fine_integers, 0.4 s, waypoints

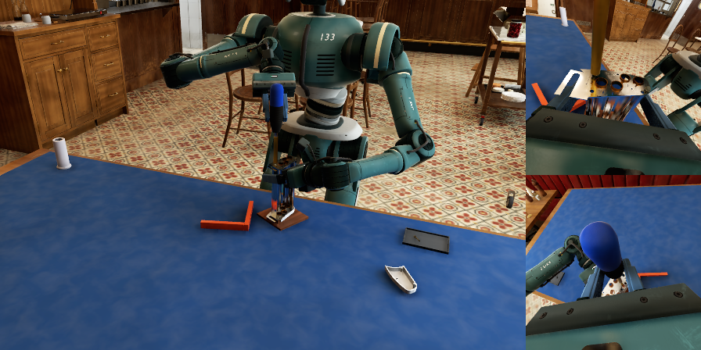R 432 35 307, 67 39 -64, 50 -87 0, 34. L 406 47 136, -44 -83 -34, -89 46 1, 100. Base. Camera 1423 457 670, -81 -37 -44, -42 91 1
43242,3543,30652,-25668,-6850,-12098,3413,40597,4682,13636,10322,-16944,7194,9992,0,0,0

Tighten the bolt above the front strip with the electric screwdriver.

43228,3515,30656,-25704,-6866,-12082,21,40594,4676,13638,10321,-16945,7199,9992,7,-13,0
